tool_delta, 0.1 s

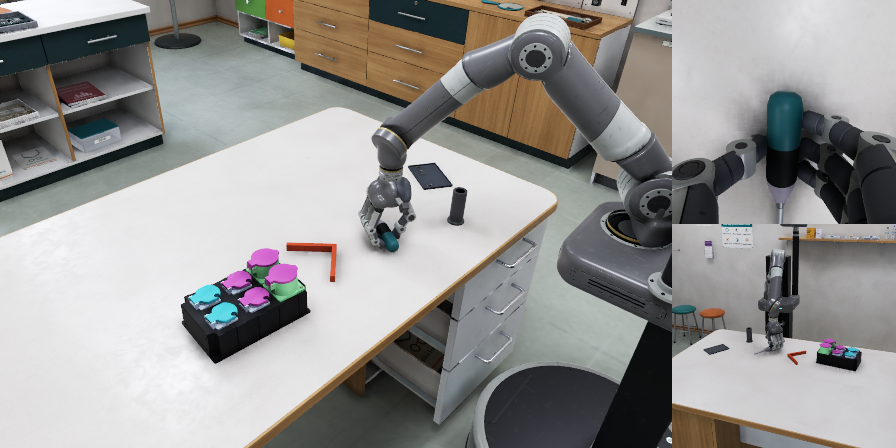R 143 886 1233, 0 100 0, -96 0 -26, 29, tips 0 -28 175, 30 25 178, 0 25 178, -30 25 178. Base. Camera 915, 1 57 82, 100 -1 0

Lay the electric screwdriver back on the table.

R501500500500500500485t500513496i500493498m500493498r500493498 B500500500
